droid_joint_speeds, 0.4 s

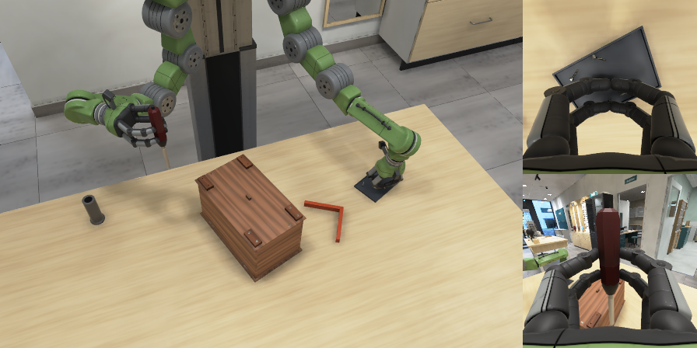R joints 54 -13 59 82 137 -116 78, 480 -325 1196, 71 70 7, 71 -71 -3, 23, tips 19 -20 145, 18 19 145, -18 19 145, -18 -20 145. L joints 19 29 31 30 38 -121 -72, 558 378 782, -17 2 -98, 9 100 0, 0, tips 18 7 130, 18 -7 129, -18 -7 130, -18 7 130. Torso joints 687. Base. Camera 1341 -361 1988, -61 23 -76, 34 94 0

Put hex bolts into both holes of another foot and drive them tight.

[0.00, 0.00, 0.00, 0.00, 0.00, 0.00, 0.00, 0.94, 0.000, 0.000, 0.000, 0.000, 0.000, 0.000, 0.000, 0.000, 0.000, 0.000, 0.000, 0.000, -0.08, -0.24, 0.51, -0.09, 0.29, -0.33, 0.78, 1.00, 0.000, 0.000, 0.000, 0.000, 0.000, 0.000, 0.000, 0.000, 0.000, 0.000, 0.000, 0.000, 0.000, 0.000, 0.000, 0.000]
